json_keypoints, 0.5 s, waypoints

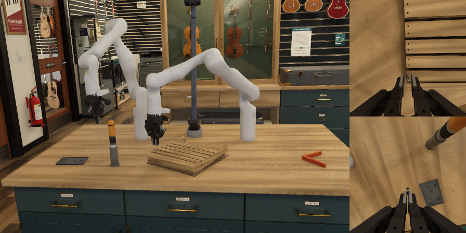R 378 -485 208, -5 5 -100, 97 -24 -6, 2. L 429 -165 109, -1 -2 -100, 52 85 -3, 14. Camera 2002 176 633, -96 -14 -24, -14 99 -4
{"right": {"points": [384.2, -490.9, 327.5, 367.1, -482.7, 208.5, 388.3, -488.1, 207.1]}, "left": {"points": [430.9, -162.5, 229.4, 438.0, -150.7, 109.0, 420.2, -179.7, 110.0]}}

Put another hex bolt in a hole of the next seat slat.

{"right": {"points": [350.3, -416.7, 316.3, 336.8, -371.6, 205.4, 356.6, -373.6, 204.0]}, "left": {"points": [405.1, -161.7, 248.3, 416.8, -169.8, 128.0, 391.7, -192.6, 131.9]}}
